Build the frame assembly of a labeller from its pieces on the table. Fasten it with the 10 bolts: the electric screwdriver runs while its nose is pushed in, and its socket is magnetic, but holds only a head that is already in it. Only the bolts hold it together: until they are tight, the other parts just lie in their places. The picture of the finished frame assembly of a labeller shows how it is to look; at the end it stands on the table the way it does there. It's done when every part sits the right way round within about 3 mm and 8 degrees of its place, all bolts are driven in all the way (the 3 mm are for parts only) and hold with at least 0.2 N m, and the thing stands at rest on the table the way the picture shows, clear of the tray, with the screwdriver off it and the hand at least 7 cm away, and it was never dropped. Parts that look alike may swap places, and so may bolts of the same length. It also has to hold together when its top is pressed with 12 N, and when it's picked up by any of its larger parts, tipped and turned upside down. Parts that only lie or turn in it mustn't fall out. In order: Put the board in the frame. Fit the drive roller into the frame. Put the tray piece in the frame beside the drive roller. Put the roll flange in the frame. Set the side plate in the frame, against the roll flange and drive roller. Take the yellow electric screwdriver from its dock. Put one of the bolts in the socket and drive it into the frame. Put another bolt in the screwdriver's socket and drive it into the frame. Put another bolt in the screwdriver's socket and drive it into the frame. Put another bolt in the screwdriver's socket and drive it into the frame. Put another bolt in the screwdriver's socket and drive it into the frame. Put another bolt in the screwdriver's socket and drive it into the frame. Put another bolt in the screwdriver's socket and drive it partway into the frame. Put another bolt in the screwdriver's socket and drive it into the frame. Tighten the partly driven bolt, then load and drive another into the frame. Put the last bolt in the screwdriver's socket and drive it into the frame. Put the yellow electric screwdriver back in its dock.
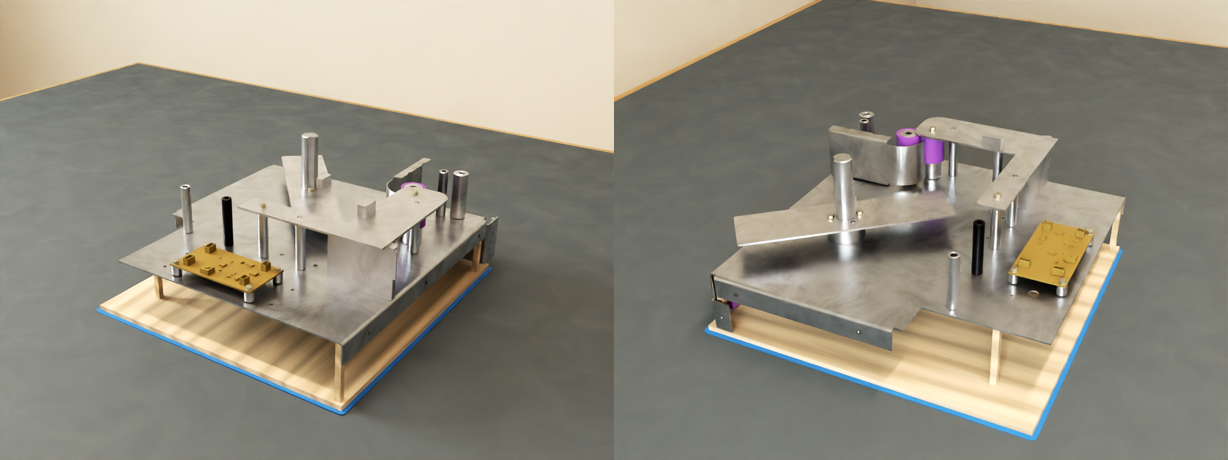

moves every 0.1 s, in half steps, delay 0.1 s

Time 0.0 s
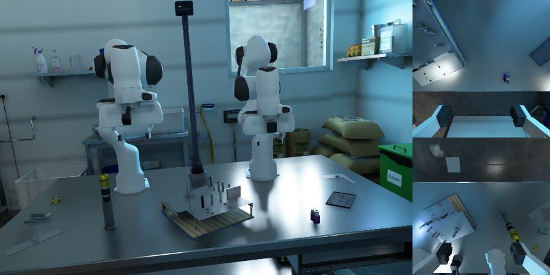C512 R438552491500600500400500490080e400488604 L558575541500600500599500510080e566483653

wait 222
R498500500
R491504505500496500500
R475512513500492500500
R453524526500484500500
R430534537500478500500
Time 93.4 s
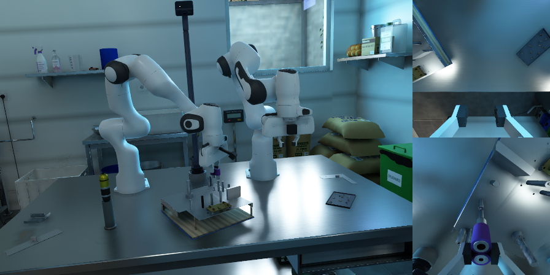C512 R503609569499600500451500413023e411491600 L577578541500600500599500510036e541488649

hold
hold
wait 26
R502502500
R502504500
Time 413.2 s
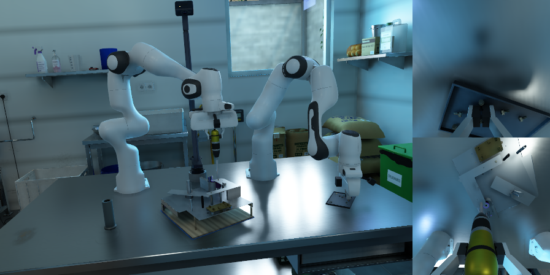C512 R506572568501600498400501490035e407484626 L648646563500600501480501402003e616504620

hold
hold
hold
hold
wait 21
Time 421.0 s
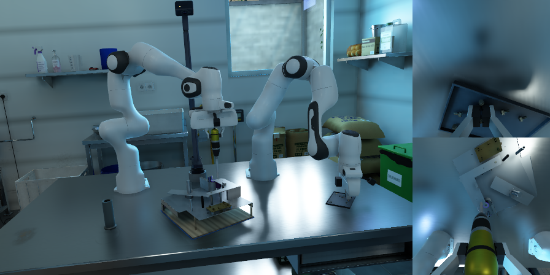C512 R506571567501600498400501490035e407484627 L648646563500600501480501402003e616504620

R500504500
R500504500
hold
R500500502
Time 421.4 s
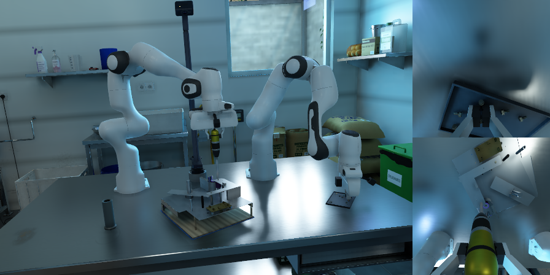C512 R506572567501600498400501490035e407484626 L648646563500600501480501402003e616504620

hold
hold
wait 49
R500496500
hold
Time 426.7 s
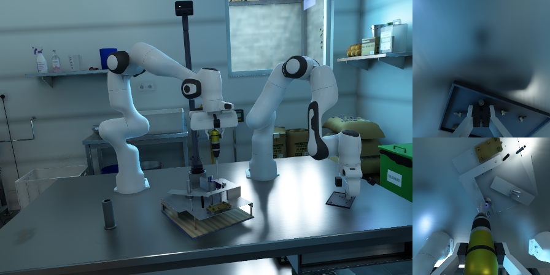C512 R506572568501600498400501490035e407484626 L648646563500600501480501402003e616504620

R500496502
R500498502
R500500502
R500502500
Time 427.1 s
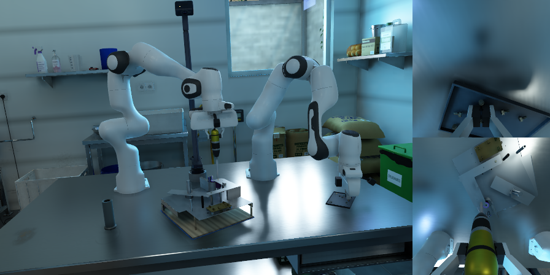C512 R506571568501600498400501490035e407484626 L648646563500600501480501402003e616504620

R500502498
R502502498
hold
hold
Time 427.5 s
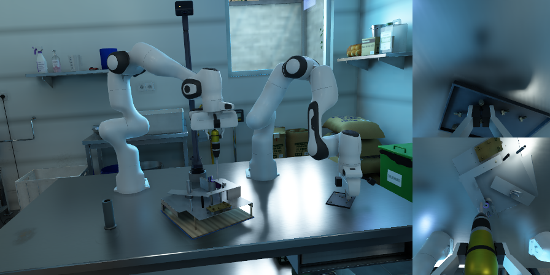C512 R506572568501600498400501490035e407484626 L648646563500600501480501402003e616504620

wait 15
R500502500
R500508500
R500512500
R500512500
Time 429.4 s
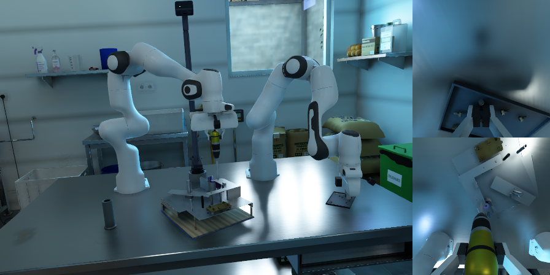C512 R506573568501600498400501490035e407484626 L648646563500600501480501402003e616504620

R500514500
hold
hold
hold
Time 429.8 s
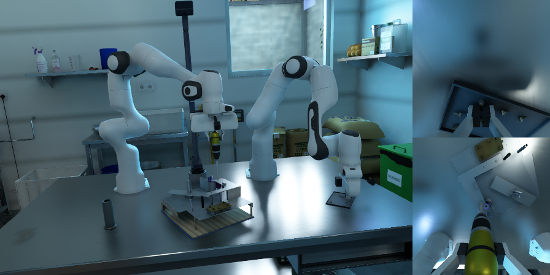C512 R506574568501600498400501490035e408484625 L648646563500600501480501402003e616504620

R500510500
R500510500
R500512500
hold
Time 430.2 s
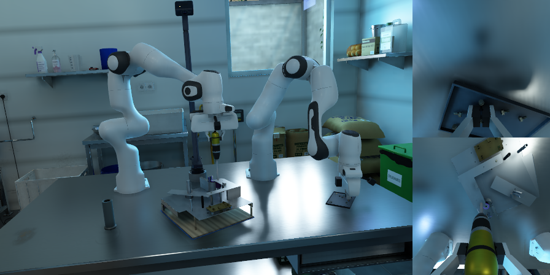C512 R506574568501600499400501490035e408484625 L648646563500600501480501402003e616504620

hold
hold
hold
hold
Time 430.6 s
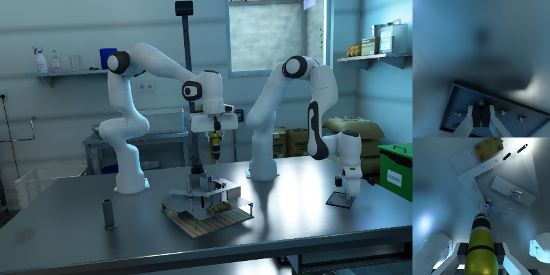C512 R506574568501600498400501490035e408484625 L648646563500600501480501402003e616504620

hold
hold
hold
hold
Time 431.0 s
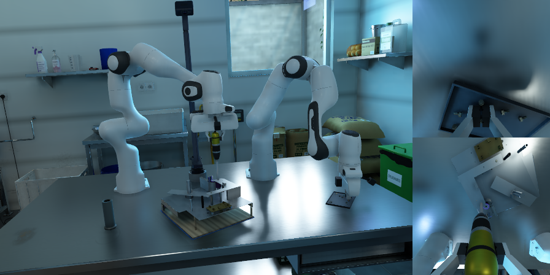C512 R506574568501600498400500490035e408484625 L648646563500600501480501402003e616504620

hold
hold
hold
hold
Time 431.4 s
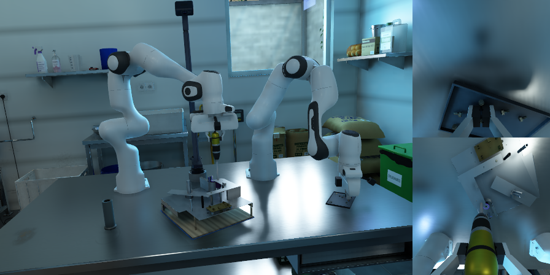C512 R506574568501600498400500490035e408484625 L648646563500600501480501402003e616504620

R500512500
hold
hold
hold
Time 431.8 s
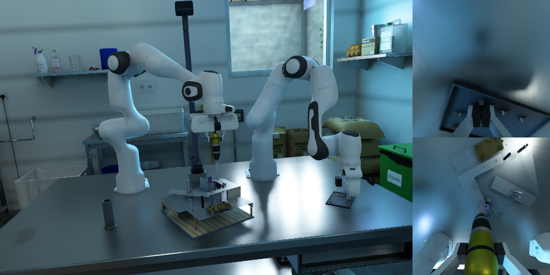C512 R506575567501600499400500490035e408484625 L648646563500600501480501402003e616504620

hold
hold
R500512500
R500512500
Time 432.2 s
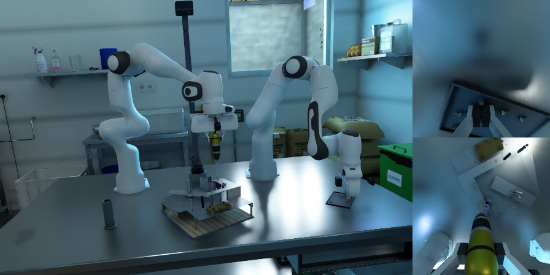C512 R506575567501600498400501490035e408484625 L648646563500600501480501402003e616504620

hold
hold
hold
hold
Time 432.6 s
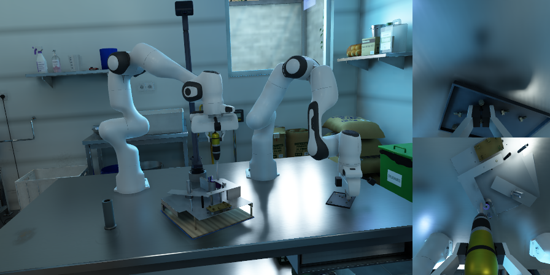C512 R506575567501600499400501490035e408484625 L648646563500600501480501402003e616504620

hold
hold
hold
hold
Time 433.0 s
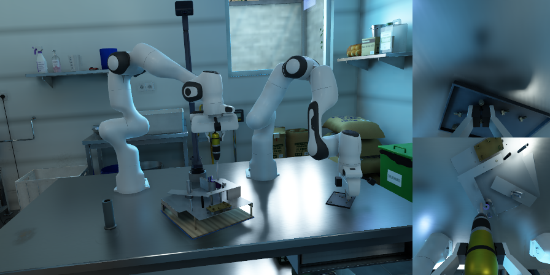C512 R506575567501600499400501490035e408484625 L648646563500600501480501402003e616504620

hold
hold
hold
hold
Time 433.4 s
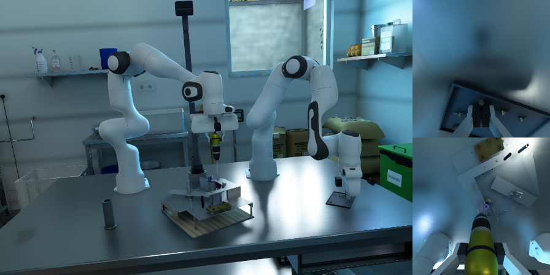C512 R506575567501600498401500489035e408484625 L648646563500600501480501402003e616504620

hold
hold
R498512500
hold
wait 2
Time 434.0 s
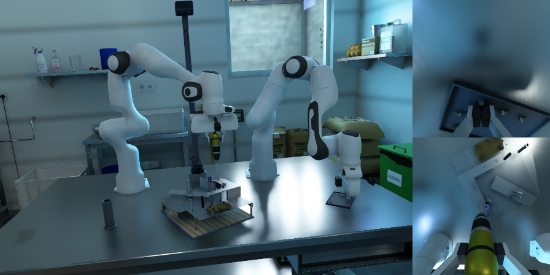C512 R506575567501600498400501490035e408484625 L648646563500600501480501402003e616504620

hold
hold
hold
hold
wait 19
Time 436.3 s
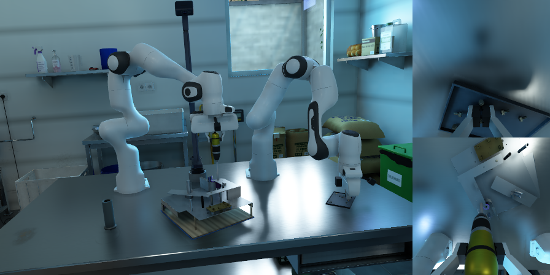C512 R506575567501600498400501490035e408484625 L648646563500600501480501402003e616504620

hold
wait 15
R500508502 L500494500
R500506502 L500486500500498500500
R498496502 L490472499500492502500
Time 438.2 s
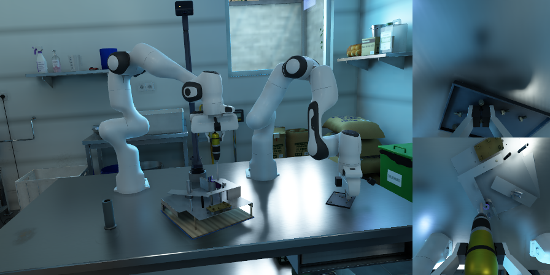C512 R506575567501600498400501490035e408484625 L648646563500600501480501402003e615503620

R498486502500500498500 L474460499501482508500
R504466500 L449458496502460516500
R513444494 L427466495505438526500
R532432484 L407472495510424531500
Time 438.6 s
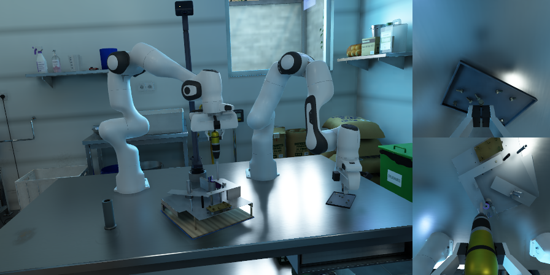C512 R506572568501600498400501490035e407484626 L643638563494600501496500400003e610498624

R553438475 L397474497516418534500
R575444467 L390472493523416538500
R590450461 L390470489527416537500
R584458462 L390466489531418539500
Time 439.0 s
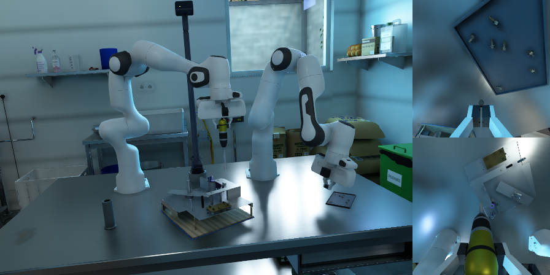C512 R517559563501600498400501490035e412486619 L622633562471596501552516416003e603493626

R568468465 L390464493537422538500
R543482477 L393464495543424537500e472488505
R523496491 L395466495547428539500
R510500497 L395468497551430538500
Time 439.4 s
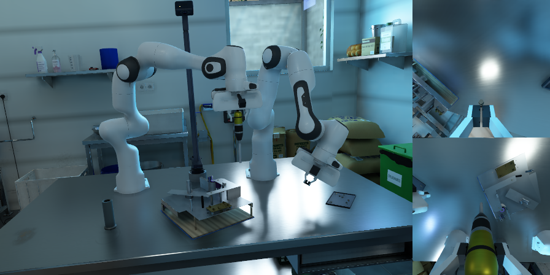C512 R531552556501600499400501490035e422492607 L599625560447585500580550467003e594490627

L393470499555434538500
L393470497561438539500
L394466491565440538500
L392466489569446538500
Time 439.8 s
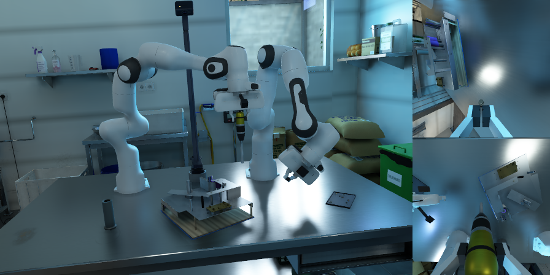C512 R532552556501600498401501490035e423493606 L577619560426568499564570531003e590488627

L392468489571450538500
L392472491573456537500
L392472493575460537500
L399470494575466537500e519514477
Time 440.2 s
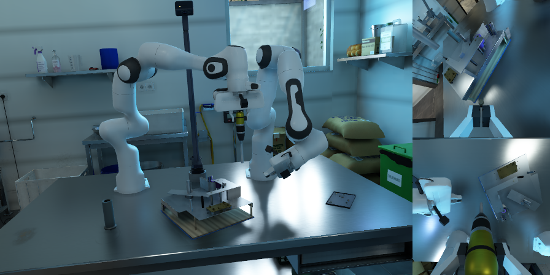C512 R532552556501600498401501490035e423493607 L554612557412547498526551582003e588489624

L409470495571474534500
L433478496554482526500
L458488499532490516500
L482494500515496508500
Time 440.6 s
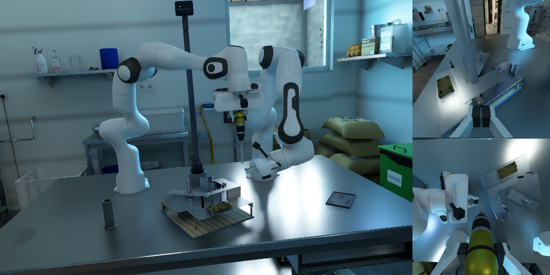C512 R532552556501600498401501490035e423493607 L535607556404527498500507600003e591491620

hold
hold
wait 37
R500500502
R500502502
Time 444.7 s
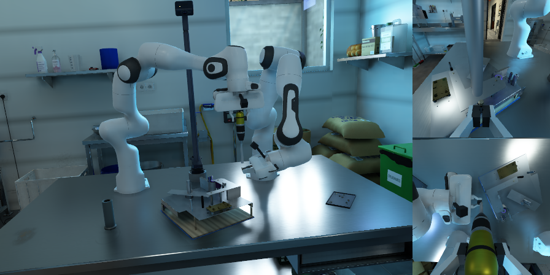C512 R532552556501600498401501490035e423493607 L533606556403523498498500600003e591492619

R498508502
R496516502
R496522500
R498522500 L502500500
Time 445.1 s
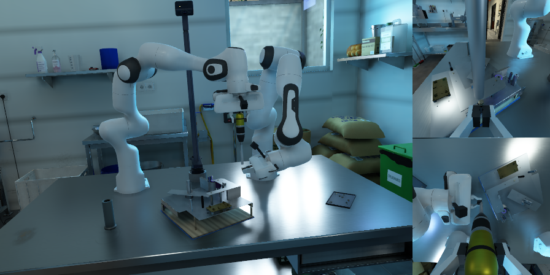C512 R532554556502600498401501490035e422493607 L533606556403523498498500600003e591492619

R500518500 L502498500500500502500
R500514500 L502498500499500506500
R500510500 L500498500499500512500
L498496498500500520500
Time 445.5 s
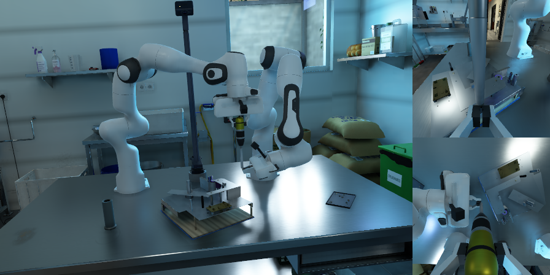C512 R532558556502600498401501490035e422493607 L533606556402522498498501600003e593492618

R498508502 L496496499501500524500
R500510502 L498496500499500526500
R500512502 L498496500498500520500
R498516500 L498498500500500514500
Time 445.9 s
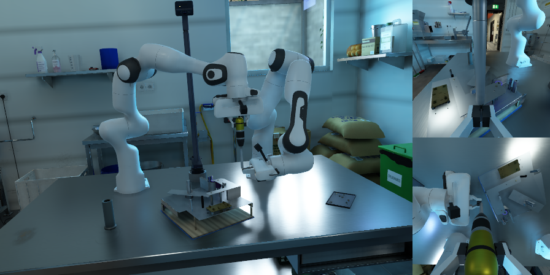C512 R532559556502600498401502490035e422493607 L533606556400506498498501600003e602499614

hold
L498496500
R500508502
R500504502
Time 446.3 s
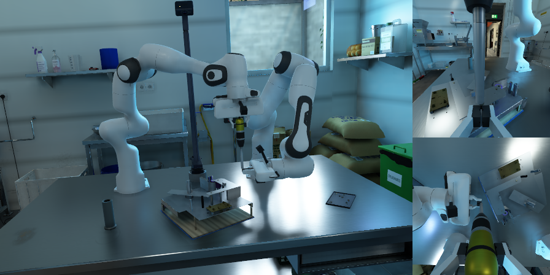C512 R532559556502600498401502490035e422493607 L533606556400500498498501600002e606501612

R500502502
R500502502
R502504502
hold
